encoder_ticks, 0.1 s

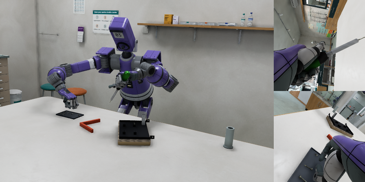R joints 106 47 -73 75 114 -71 -66, 577 -185 797, 0 6 -100, 8 100 6, 4, tips 18 33 107, 18 61 108, 6 44 74, -10 40 66. L joints 104 40 -43 76 75 -44 -56, 764 213 1004, 77 5 -64, -35 87 -35, 0, tips 65 -95 79, 21 -30 72, 5 -28 60, -11 -25 55. Torso joints 291. Base. Camera 2004 725 1324, -92 -31 -23, -33 94 4
3259,2587,1220,2904,3341,1242,1298,4,18,33,107,18,61,108,6,44,74,-10,40,66,3230,2505,1560,2907,2900,1548,1407,0,65,-95,79,21,-30,72,5,-28,60,-11,-25,55,291,0,0,2048

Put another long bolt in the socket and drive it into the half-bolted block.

3252,2584,1221,2898,3338,1245,1291,4,18,34,107,18,61,108,6,44,74,-10,40,66,3241,2539,1531,2941,2731,1549,1493,0,65,-95,80,22,-31,66,5,-32,59,-11,-29,51,291,0,0,2048
